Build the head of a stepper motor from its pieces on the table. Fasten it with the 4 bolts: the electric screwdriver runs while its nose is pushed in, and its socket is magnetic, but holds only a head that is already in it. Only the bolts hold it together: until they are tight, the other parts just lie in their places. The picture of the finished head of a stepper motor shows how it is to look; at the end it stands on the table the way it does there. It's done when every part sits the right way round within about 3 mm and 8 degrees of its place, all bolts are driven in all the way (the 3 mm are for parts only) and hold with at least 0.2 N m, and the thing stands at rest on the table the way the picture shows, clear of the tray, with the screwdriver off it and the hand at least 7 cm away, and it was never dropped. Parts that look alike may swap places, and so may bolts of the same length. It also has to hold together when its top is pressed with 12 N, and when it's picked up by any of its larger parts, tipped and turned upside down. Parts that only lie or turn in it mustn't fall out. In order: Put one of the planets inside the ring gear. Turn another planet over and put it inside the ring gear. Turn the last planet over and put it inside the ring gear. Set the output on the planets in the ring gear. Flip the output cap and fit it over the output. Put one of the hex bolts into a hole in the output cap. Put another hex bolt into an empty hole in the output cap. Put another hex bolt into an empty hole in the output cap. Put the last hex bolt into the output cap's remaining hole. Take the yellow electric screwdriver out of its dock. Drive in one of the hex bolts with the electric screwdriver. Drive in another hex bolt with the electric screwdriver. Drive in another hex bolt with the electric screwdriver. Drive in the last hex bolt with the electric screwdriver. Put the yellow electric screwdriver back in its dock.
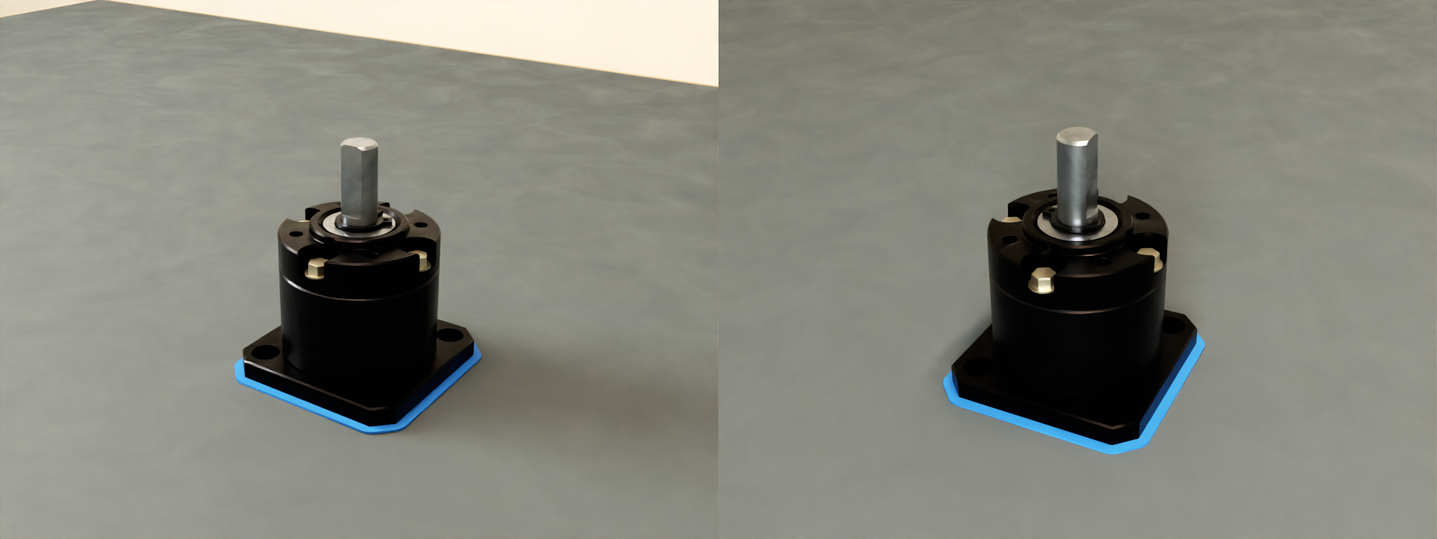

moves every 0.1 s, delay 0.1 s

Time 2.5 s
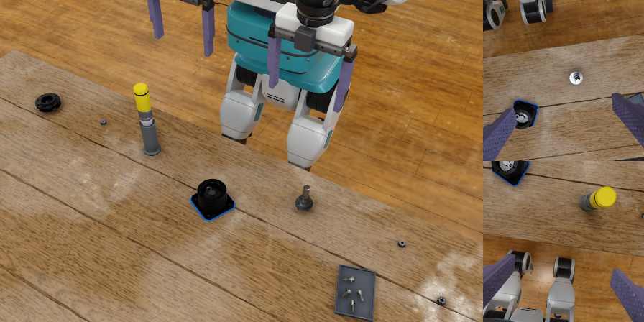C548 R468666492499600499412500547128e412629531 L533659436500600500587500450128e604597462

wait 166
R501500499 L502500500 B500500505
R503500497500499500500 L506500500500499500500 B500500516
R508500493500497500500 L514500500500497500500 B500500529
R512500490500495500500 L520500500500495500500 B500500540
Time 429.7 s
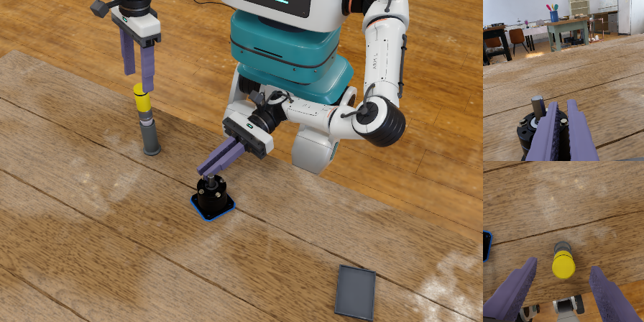C548 R443680474490599492435500576070e404632536 L479718434430519431430501571012e571671431

R499517500500500500493
R499520501
R500522500
R501521500500500500504
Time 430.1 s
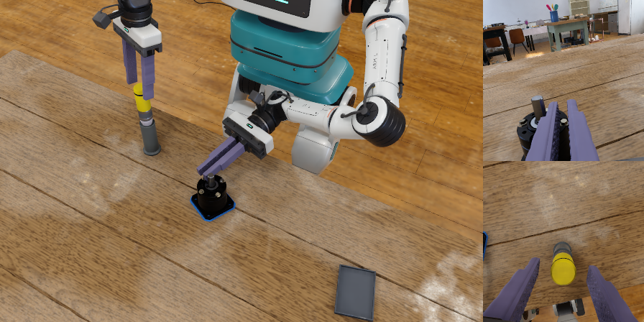C548 R443687474490599492435500576064e403635536 L479718434430519431430501571012e571671431

R500518499
R500514499500500500504
R500509499500500500504
R500505500
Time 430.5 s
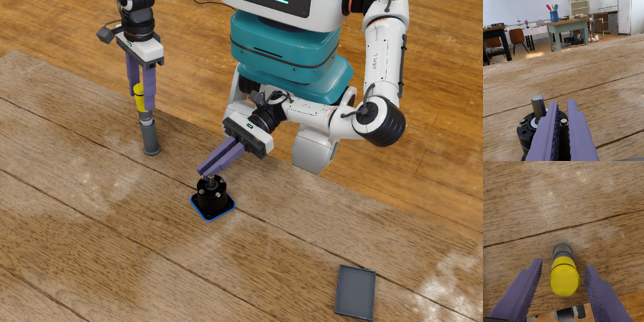C548 R443695474490599492435500576056e402639537 L479718434430519431430501571012e571671431

R500502500500500500507
hold
hold
hold
hold
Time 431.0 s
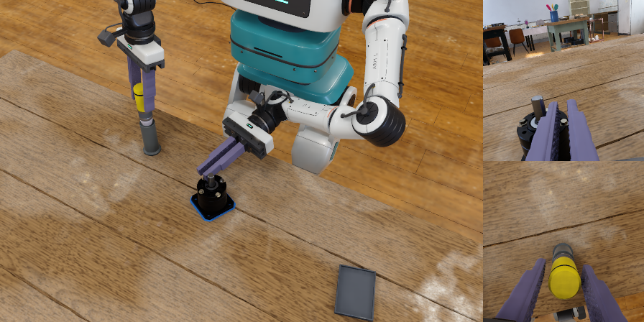C548 R443696474490599492435500576048e402640537 L479718434430519431430501571012e571671431

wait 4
R500500499500500500460
R500500499500500500460
R500500500500500500460
hold
R500500499500500500490
R500500499500500500490
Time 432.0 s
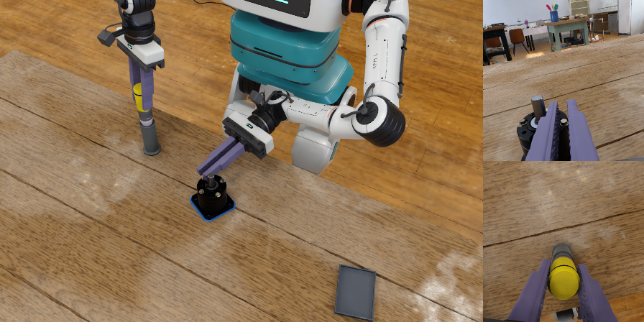C548 R443696474490599492436500576034e402640537 L479718434430519431430501571012e571671431

R500500499500500500490
hold
hold
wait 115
L502501498
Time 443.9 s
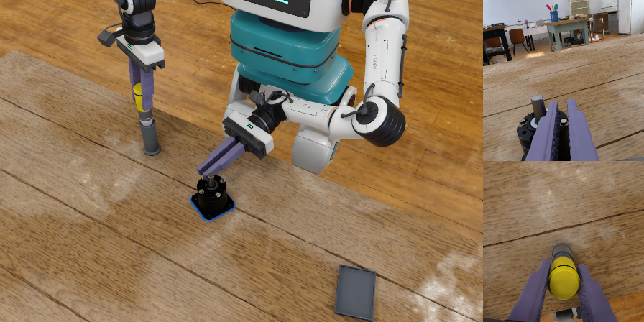C548 R443696474490599492436499576034e403640536 L479718434430519431430501571012e571671431

R500498499 L502500498
R500495499 L502497499
R500488499 L502491499
R501483500 L501485499
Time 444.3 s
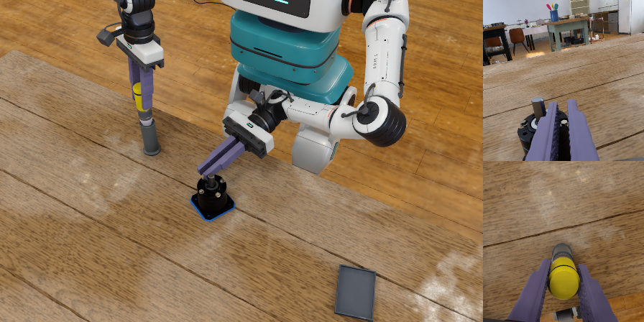C548 R443695474490599492436499576034e403639536 L480717433430520431430501571012e572670431

R500475501 L502478499501500499500
R499467500 L505474497502500497500
R500463501e503481499 L512473494504500494500
R501461500500499500500e504475500 L519476492508500490500
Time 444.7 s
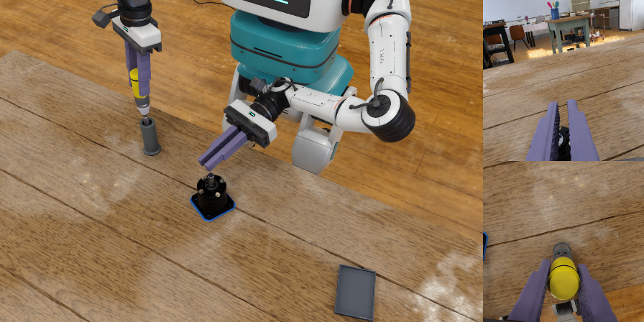C548 R443683474490599492436500576034e403635536 L481707432431524431430501571012e574665429

R506465495500497500500e506473496 L528481488512501485500
R512471489500496500500e510473490 L536487485514501481500
R520480482500494500500e514475482 L541495483516501479500
R527487476500491500500 L544500483517502479500
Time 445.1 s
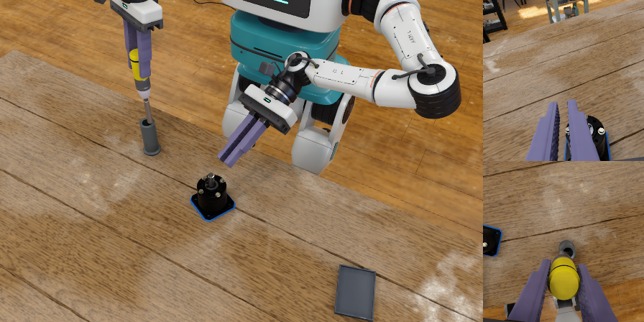C548 R446669471491599492432500573034e406624533 L495700427440552439431505573012e591646426

R531494469499488500500 L545502483518502479500
R534499465499487500500 L546504483519501478500
R535503464500487500500e526496464 L547504482519502478500
R536506465500487500500 L548505483519502478500
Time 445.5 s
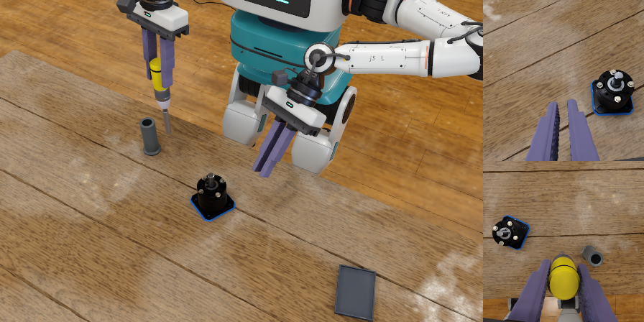C548 R460667458492599491420499560034e415619519 L515701420459582459435506576012e613630433

R535509465499487500500 L548505484519502479500
R532512466499487500500 L546505485518503479500
R527514470499488500500 L541505487516503481500
R522514476499490500500 L534506491514502484500
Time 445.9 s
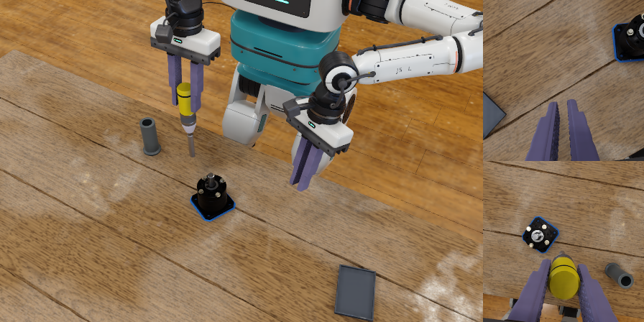C548 R475672443494599490410499543034e428620505 L535702413485598486440502580012e619626437

R514511484499493500500 L526506494510501488500
R508508490499495500500 L519505496507501491500e493497497
R504504495 L510502498
L503500499
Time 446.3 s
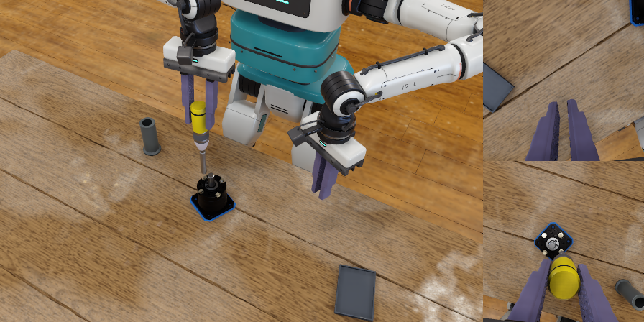C548 R481677436495599488406499534034e435623499 L545704410500600500442499581012e616626435

L501500500
hold
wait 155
R500500501
R500501501
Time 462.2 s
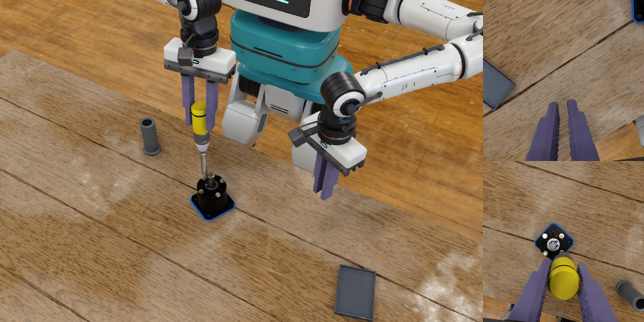C548 R481677436495599488406499534034e435623498 L546704410500600500441500581012e615626435

R500502500
R500503500
R501503500
R500503500e500499501
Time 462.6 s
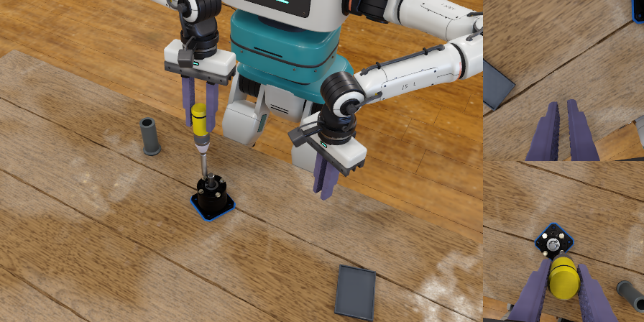C548 R481678437495599488406499534034e435624498 L546704410500600500441500581012e615626435

R500503500
R500503500
R501503500
R500503500
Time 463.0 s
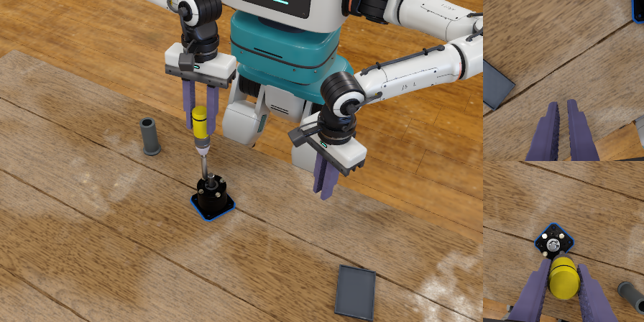C548 R481680436495599488406499534034e435624498 L546704410500600500441500581012e615626435

hold
R500501500
R500501500
hold
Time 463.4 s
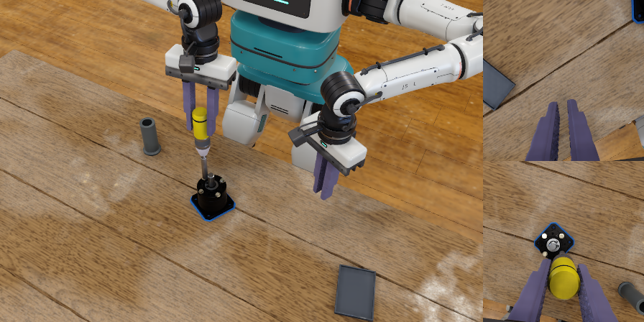C548 R481681436495599488406499534034e435625498 L546704410500600500441500581012e615626435

hold
hold
hold
R500502500
R500504500
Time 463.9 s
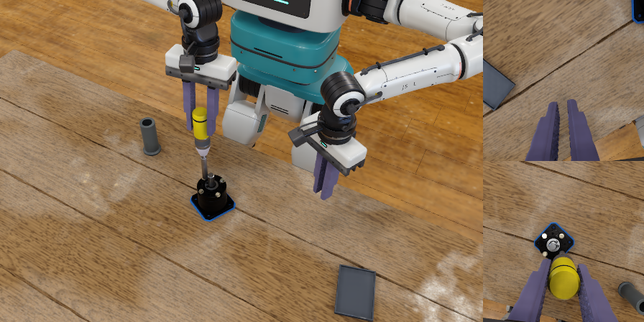C548 R481681436495599488406499534034e435625498 L546704410500600500441500581012e615626435

R500506500
R500507500
R500507500
R500507500
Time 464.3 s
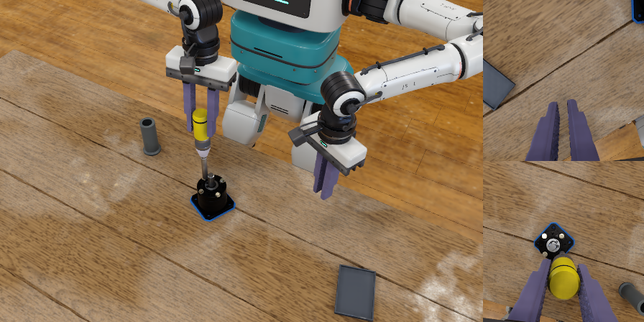C548 R481682437495599488406499534034e434625498 L546704411500600500441500581012e615626435

hold
R500506500
R500506500
R500507500
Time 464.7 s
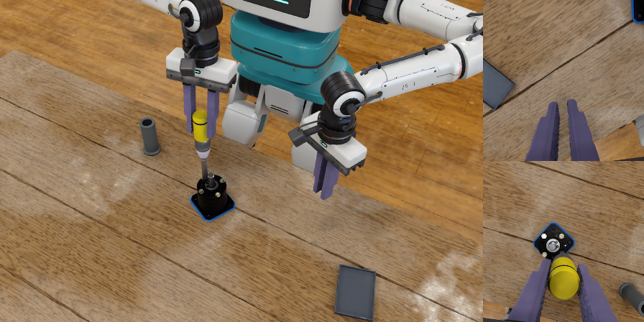C548 R481683437495599488406499534034e434626498 L546704411500600500441500581012e615626435

hold
R500508500
hold
hold
